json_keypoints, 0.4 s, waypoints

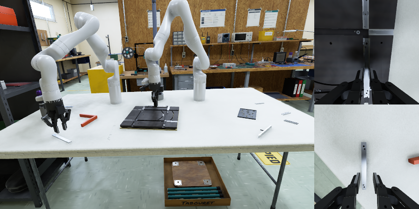R 609 -469 64, -1 0 -100, -85 53 1, 30. L 307 -3 68, -6 1 -100, -99 14 7, 13. Camera 1373 41 430, -94 -3 -33, -2 100 -4
{"right": {"points": [609.9, -469.5, 183.6, 630.1, -482.3, 63.3, 587.5, -455.9, 63.8]}, "left": {"points": [315.0, -4.4, 187.8, 291.1, -0.9, 69.2, 323.4, -5.6, 67.0]}}

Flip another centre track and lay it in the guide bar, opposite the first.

{"right": {"points": [614.6, -474.7, 171.9, 635.8, -487.8, 51.8, 593.2, -461.4, 51.9]}, "left": {"points": [311.3, -9.5, 175.8, 289.5, -6.9, 57.0, 317.2, -11.0, 55.2]}}
